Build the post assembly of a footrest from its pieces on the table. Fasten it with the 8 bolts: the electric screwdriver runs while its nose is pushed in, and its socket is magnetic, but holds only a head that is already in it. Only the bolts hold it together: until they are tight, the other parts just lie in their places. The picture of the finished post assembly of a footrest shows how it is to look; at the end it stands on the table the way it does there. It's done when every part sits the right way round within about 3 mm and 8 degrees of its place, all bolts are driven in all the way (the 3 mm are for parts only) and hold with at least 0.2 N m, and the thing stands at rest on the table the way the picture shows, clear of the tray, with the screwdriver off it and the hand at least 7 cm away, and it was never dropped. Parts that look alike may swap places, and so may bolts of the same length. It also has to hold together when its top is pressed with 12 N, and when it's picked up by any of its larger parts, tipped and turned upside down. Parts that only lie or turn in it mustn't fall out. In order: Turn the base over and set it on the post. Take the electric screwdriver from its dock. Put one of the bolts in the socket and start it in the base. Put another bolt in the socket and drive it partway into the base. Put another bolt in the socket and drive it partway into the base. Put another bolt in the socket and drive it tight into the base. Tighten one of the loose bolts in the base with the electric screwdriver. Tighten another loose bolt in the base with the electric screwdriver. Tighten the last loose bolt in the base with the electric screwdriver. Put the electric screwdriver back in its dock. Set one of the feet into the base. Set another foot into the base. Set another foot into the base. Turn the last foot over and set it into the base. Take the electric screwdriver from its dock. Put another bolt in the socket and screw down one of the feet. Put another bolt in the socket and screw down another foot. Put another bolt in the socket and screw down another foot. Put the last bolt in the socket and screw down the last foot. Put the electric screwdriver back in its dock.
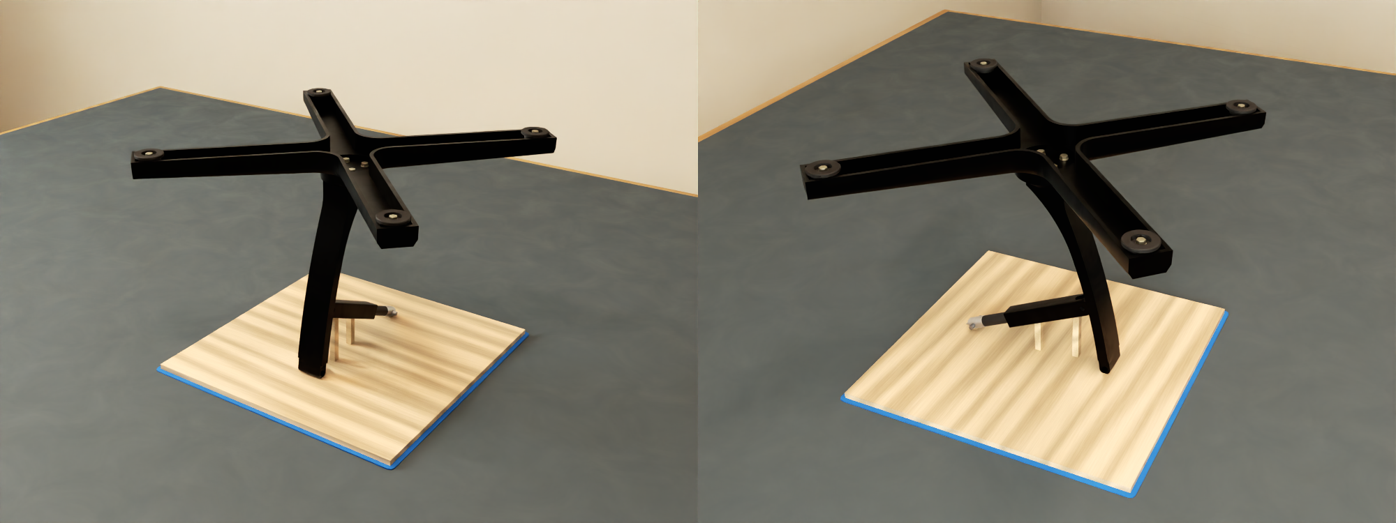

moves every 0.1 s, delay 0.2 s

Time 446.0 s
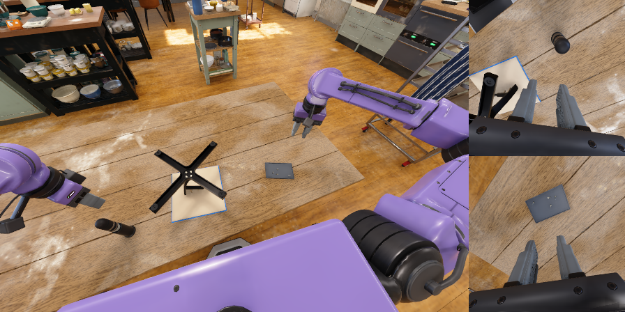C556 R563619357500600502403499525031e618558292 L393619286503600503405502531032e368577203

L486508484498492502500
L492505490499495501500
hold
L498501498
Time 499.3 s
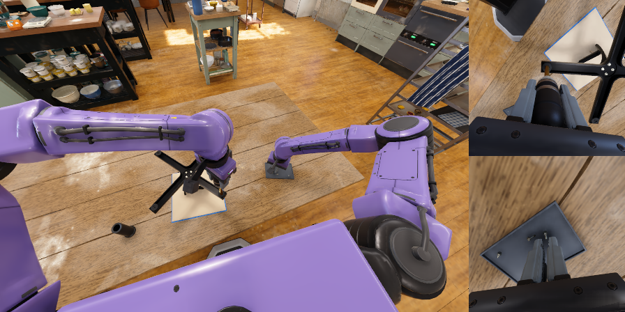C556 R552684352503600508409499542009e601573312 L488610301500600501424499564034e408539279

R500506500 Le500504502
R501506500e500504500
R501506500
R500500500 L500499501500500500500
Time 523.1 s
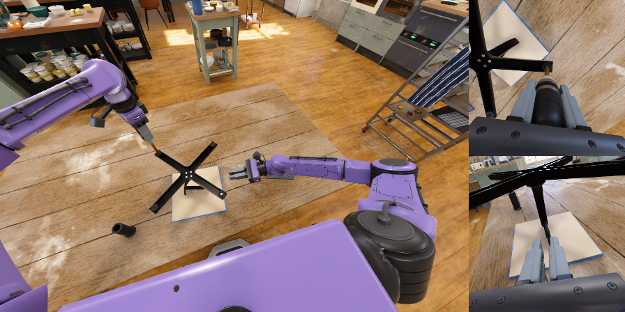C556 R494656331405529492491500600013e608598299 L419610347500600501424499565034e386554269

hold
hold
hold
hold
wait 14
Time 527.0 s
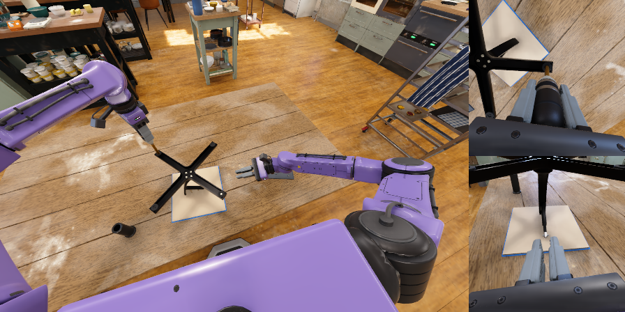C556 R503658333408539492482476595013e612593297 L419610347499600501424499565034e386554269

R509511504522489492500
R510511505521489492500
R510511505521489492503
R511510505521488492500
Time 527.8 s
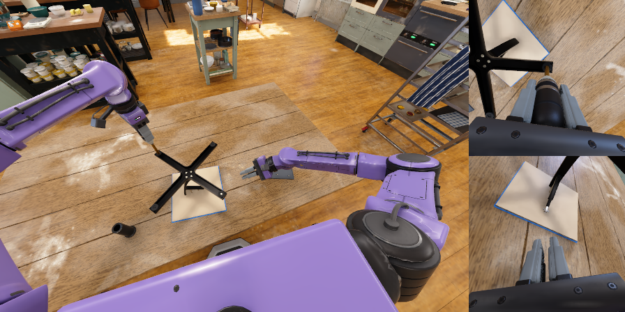C556 R510664335420559495452440564012e613590298 L419610347499600500424499565034e386554269

R512509505519485492500 L500504500500500499500
R513509505518485492500
R513509505518485492500
R514508505518484491500
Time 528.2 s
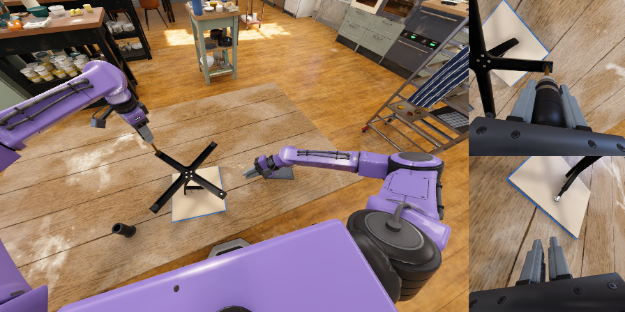C556 R513667336425566495439434544012e613588298 L419610347500600501424499565034e386554269

R514507505517483491500
R515506506517483491500
R515507505516483491503
R515507505516482491500e501500499
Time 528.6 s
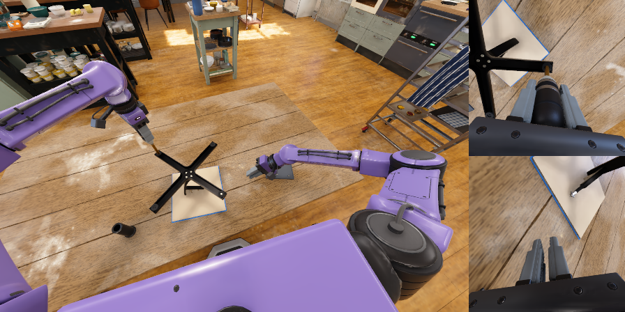C556 R518670338434575496426435515012e613587298 L419610347500600501424499565034e386554269

R515507505515482491496
R516506505515481491500
R516505505514481491500
R516504506514481491500
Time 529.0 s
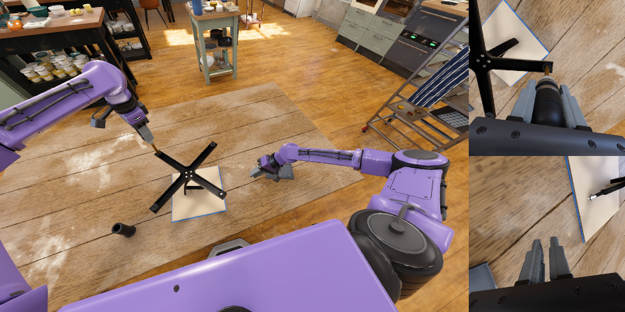C556 R523671339442582497419442488011e613586298 L419610347500600501424499565034e386554269

R517504506513481491500
R517503507513480491500
R517502506512480491500
R517502506511479491500
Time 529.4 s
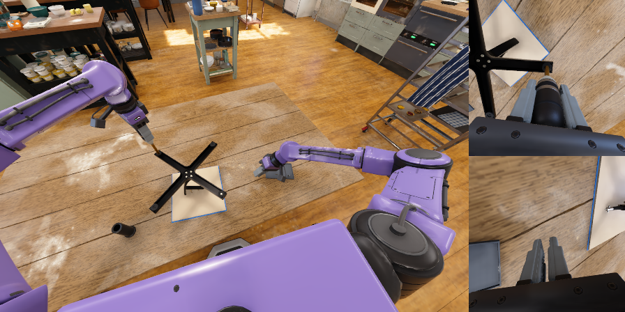C556 R529672340451587498419454463011e614585298 L419610347500600501424499565034e386554269

R517502505511479490500
R518502505510479490500
R518502505510479490503
R519501506509478490500
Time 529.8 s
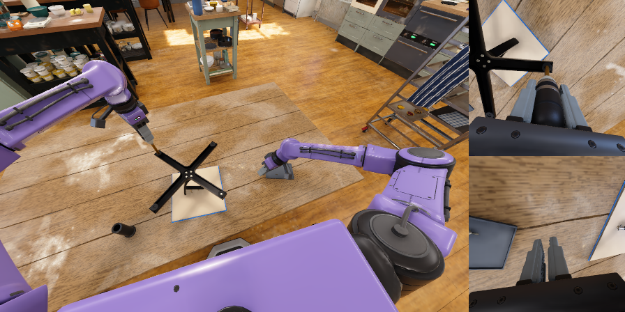C556 R534673342461592498427468440011e614584298 L419610347500600501424499565034e386554269

R519500506509478491500
R519500506508478490496e501500499
R518500506507478490500
R518499506507478490500
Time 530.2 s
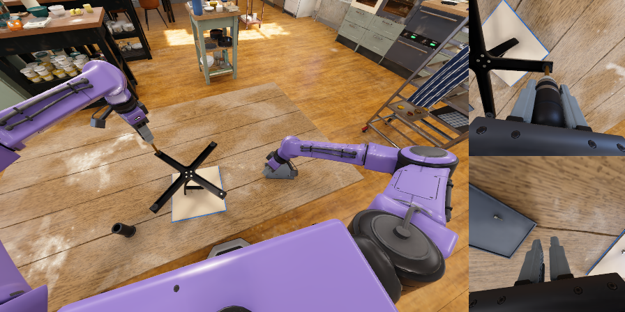C556 R540673343469595499439480423010e614583298 L419610347500600501424499565034e386554269

R518499506506477490500
R519499506505477490500
R519500506505477490500
R519507506504478490500
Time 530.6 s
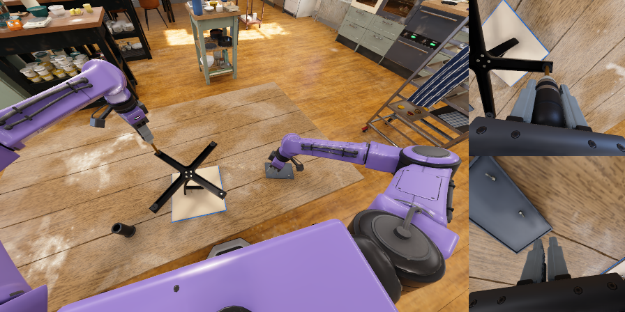C556 R547673345482598500462493408010e614582298 L419610347500600501424499565034e386554269

R517516505503480491500
R512523504502485493500
R508525503
R503522502501496498500
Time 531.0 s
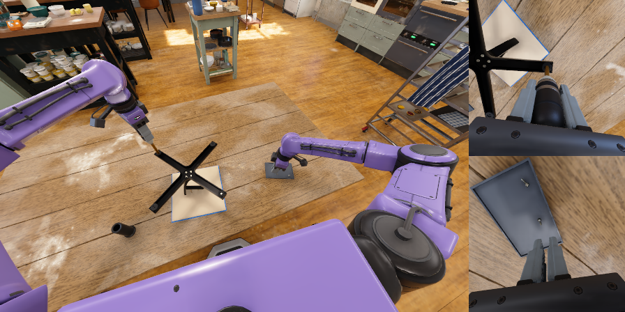C556 R552677346491600500482499402010e613583300 L419610347500600501424499565034e386554269

R501517501e496508501
hold
R500505500
hold
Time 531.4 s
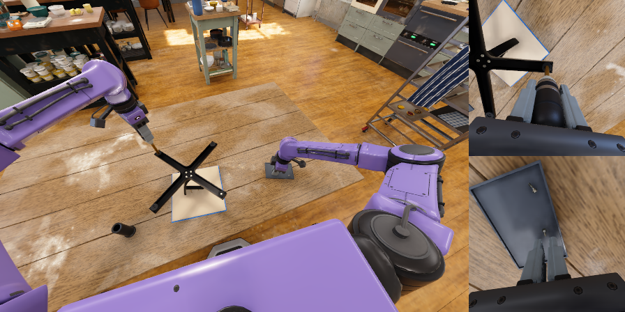C556 R552684347492600501484499401010e611586301 L419611347500600501424499565034e386554269

hold
hold
hold
hold
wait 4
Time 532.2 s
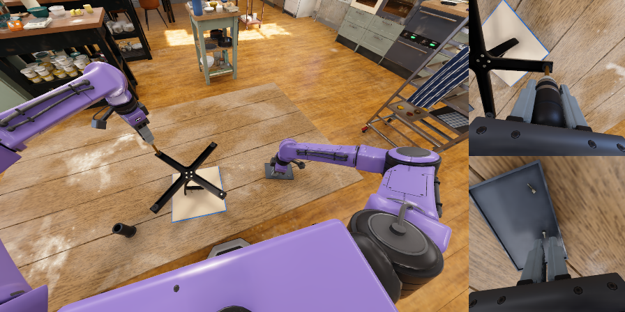C556 R552684347492600501484500401010e611587301 L419611347500600501424499565034e386554269

hold
hold
hold
hold
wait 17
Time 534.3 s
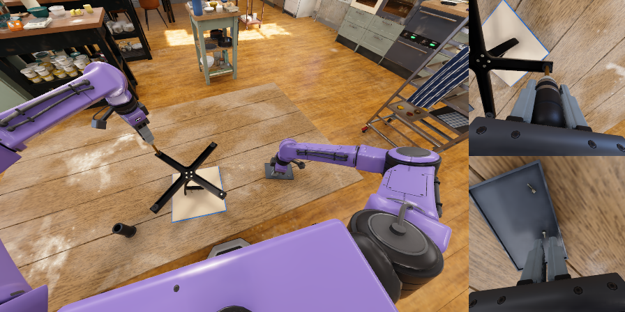C556 R552684347492600501484500401010e611587301 L419611347500600501424499565034e386554269

hold
hold
hold
hold
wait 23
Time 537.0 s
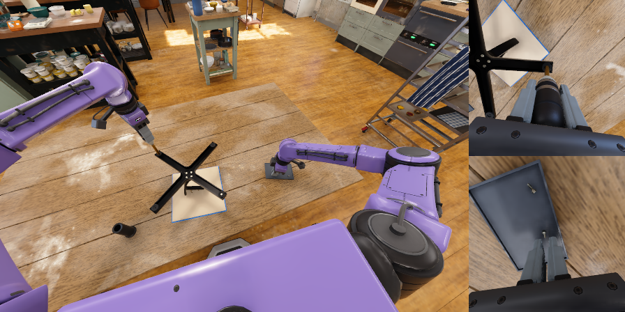C556 R552684347492600501484500401010e611587301 L419611347500600501424499565034e386554269

hold
R501502500
R502504500
R502506501
R501507501
R501507501
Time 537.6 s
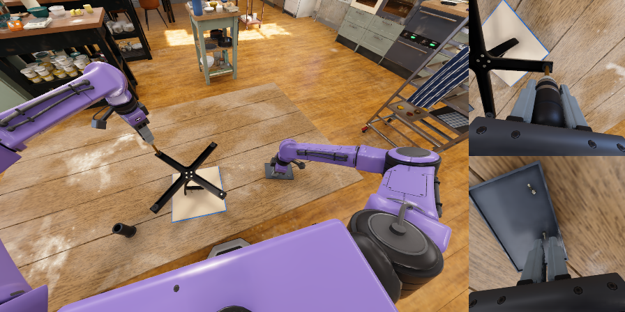C556 R553685347492600501484500401010e611587301 L419611347500600501424499565034e386554269

R501506501
R500506500
R499505500
R500500500 L500500501500500500500
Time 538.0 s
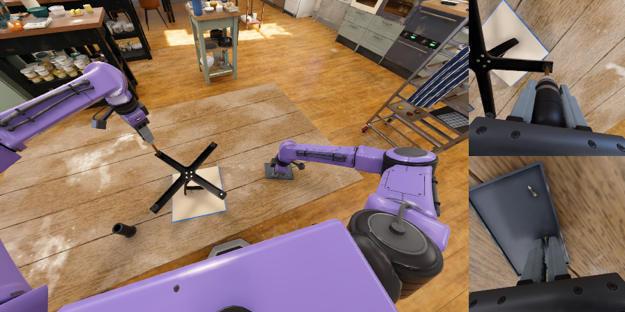C556 R553687347492600501484500401010e610588301 L419611347500600501424499565034e386554269

L500500501
hold
hold
hold
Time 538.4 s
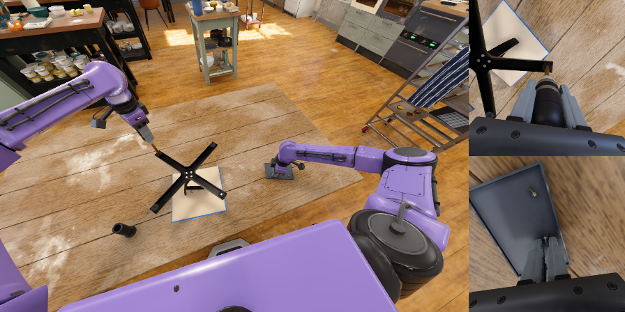C556 R553687347492600501484500401010e611588301 L419610347499600500424499565034e386554269

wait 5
R499500500
R498498500
hold
R499498500
